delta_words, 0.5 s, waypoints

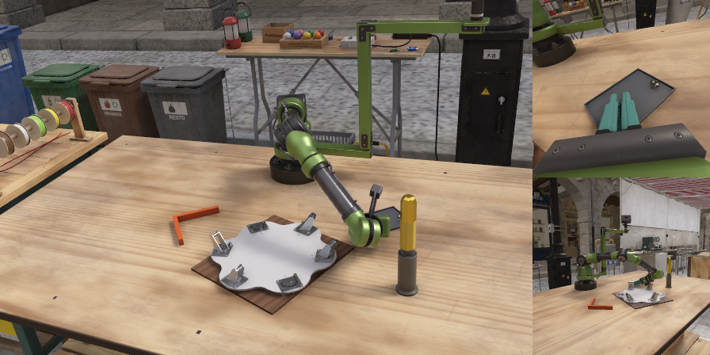R 198 762 1199, 22 43 88, 97 0 -24, 9. Camera 783, -5 45 89, 100 10 0

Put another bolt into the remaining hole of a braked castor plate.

R left 5 up 10 away 1 tipnear 2 close 3
